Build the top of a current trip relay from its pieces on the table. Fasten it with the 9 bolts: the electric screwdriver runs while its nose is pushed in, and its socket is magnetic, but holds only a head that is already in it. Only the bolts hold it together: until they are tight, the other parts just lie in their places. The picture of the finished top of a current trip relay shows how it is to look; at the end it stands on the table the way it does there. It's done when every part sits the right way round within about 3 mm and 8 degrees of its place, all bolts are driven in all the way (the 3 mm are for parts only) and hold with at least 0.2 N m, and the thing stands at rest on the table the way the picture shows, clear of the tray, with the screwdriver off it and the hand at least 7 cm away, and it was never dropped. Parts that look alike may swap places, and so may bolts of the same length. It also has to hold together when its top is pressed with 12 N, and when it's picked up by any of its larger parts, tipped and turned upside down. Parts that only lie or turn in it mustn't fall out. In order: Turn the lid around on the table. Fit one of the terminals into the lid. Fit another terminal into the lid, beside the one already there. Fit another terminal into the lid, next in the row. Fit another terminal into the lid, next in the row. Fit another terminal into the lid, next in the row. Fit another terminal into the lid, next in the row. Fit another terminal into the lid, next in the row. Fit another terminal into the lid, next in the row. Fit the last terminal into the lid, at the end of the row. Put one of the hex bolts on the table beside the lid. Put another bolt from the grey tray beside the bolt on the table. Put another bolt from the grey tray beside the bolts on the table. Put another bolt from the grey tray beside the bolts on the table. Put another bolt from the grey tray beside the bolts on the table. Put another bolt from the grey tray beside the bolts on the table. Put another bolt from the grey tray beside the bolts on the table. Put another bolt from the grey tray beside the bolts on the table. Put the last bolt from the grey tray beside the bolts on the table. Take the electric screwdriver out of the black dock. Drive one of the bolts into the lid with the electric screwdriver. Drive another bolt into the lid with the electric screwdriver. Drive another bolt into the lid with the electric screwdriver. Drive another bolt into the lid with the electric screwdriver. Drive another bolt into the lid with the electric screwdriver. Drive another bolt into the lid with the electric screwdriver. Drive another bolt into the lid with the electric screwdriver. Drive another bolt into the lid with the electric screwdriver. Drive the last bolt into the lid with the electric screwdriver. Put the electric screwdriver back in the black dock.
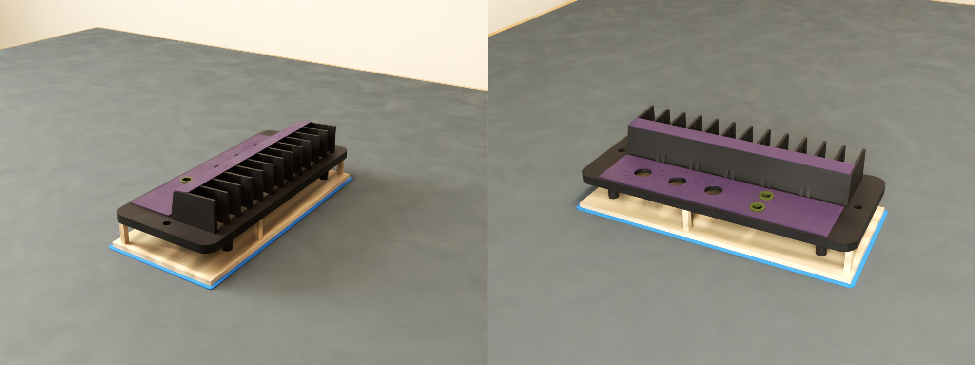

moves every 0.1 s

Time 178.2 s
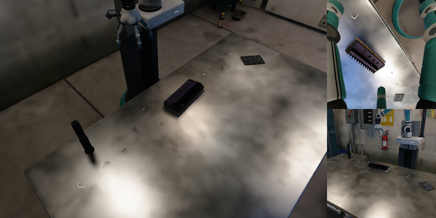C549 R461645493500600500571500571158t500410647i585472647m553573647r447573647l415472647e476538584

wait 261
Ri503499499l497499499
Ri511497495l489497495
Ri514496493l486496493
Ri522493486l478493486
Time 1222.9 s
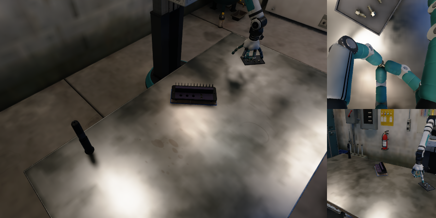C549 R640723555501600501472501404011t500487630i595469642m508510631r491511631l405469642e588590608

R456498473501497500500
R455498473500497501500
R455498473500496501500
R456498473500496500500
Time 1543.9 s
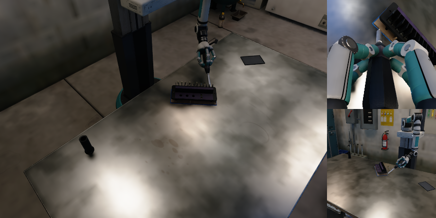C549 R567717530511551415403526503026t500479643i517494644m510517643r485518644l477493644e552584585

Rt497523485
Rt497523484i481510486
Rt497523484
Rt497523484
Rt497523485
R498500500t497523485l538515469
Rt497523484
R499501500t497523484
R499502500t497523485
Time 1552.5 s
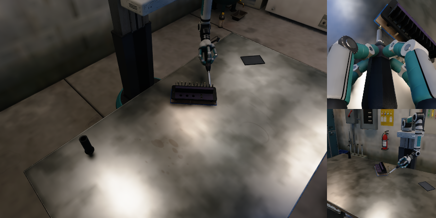C549 R570717534504552415404526511026t500479643i517494644m510517643r485518644l477493644e553583589

R509499490502506500500t497523484
R503498492501503500500t497523484
R499498495t497523484
R498499497t497523484
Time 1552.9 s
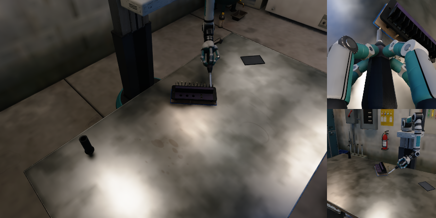C549 R572717531500553415405526516026t500479643i517494644m510517643r485518644l477493644e552583587

R498499498t497523484
Rt497523484
R499498500t497523485
Rt497523485
Rt497523484
Rt497523484
Rt497523484
R498499499t497523484
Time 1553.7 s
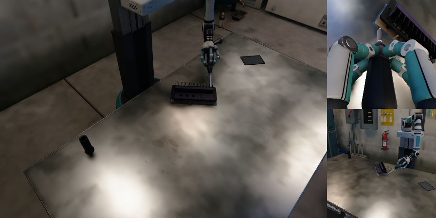C549 R572717531501553415405526515026t500479643i517494644m510517643r485518644l477493644e552584586

Rt497523484
R499500498t497523484
R499500498t497523484
R499500498t497523484
Rt497524484l538514468
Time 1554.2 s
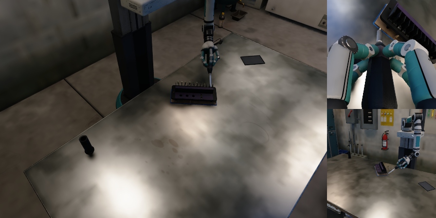C549 R572717530501553415405526515026t500479643i517494644m510517643r485518644l477493644e552584586

Rt497523484
Rt497524484
R498499498t497524484
Rt497524484
R498500498t497524484m485478483
Rt497524484
Rt497524484
Rt497524484
Rt497524484
Rt497524484
Rt497524484
Rt497524484i481510486
Rt497524484
Rt497524484
Rt497524484
Rt497524484
Rt497524484
R498499499t497524484
R498500500499501500500t497524484
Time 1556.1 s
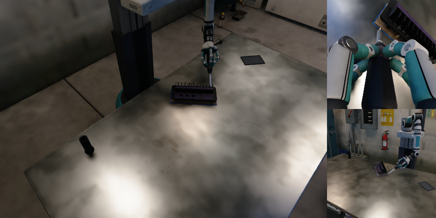C549 R572717530501553415405526515026t500479643i517494643m510517643r485518644l477493644e552584586

R499501500t497524484
R499502500t497524484
Rt497524484
R498501499t497524484
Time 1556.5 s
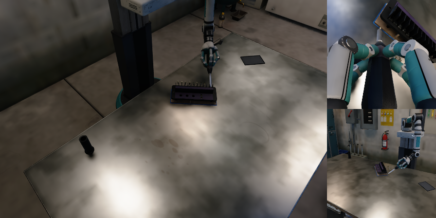C549 R572718531500553415405526516026t500479643i517494643m510517643r485518644l477493644e553585586

Rt497524484
R498501499499500500500t497524484
R498503499497500500500t497524484
R499505499496500500500t497524484
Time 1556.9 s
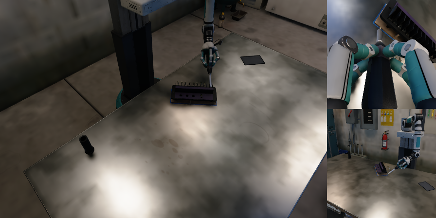C549 R572719531500551414405526515026t500479643i517494643m510517643r485518644l477493644e553587587

R499506499496500500500t497524484
R498504498496500500500t497524484
R498500497t497524484
R498498496t497524484
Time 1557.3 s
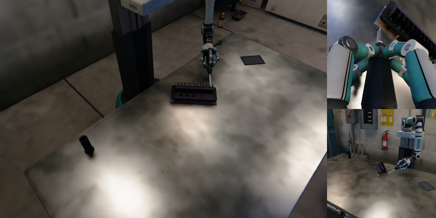C549 R572720531500546411405527513026t500479643i517494643m510517643r485518644l477493644e554591588

R498497495t497524484
R498497495t497524484
R498496496t497524484
R498496496t497524484
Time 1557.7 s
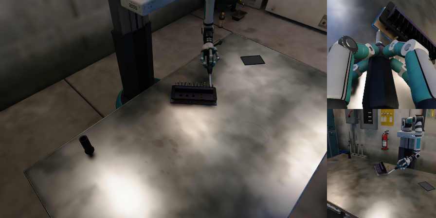C549 R572719531500547412405527514026t500479643i517494644m510517643r485518644l477493643e554589588

R498497496t497524484
R498497495t497524484
R498496495t497524484
Rt497524483i480510486
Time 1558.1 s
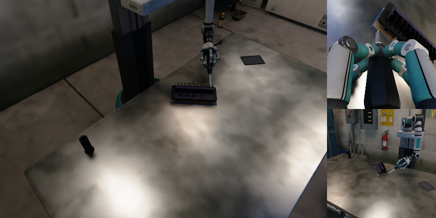C549 R572718530500547412405526514026t500479643i517494644m511517643r485518644l477493643e554588587

R499497496t497524484
R499498497t497524484r516462468
R498499500t497524484
R498500503t497524484
